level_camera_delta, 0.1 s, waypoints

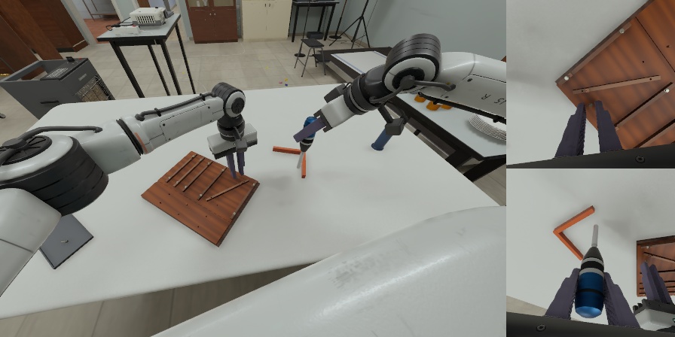R 148 312 392, -34 84 42, -78 0 -63, 37. L -54 449 357, 1 100 0, -87 1 -48, 17. Base. Head -20 50. Camera 498, 0 77 64, 100 0 0

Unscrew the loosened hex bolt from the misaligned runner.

R500499500500499500490 L500499500500499500497 B500500500 E501501
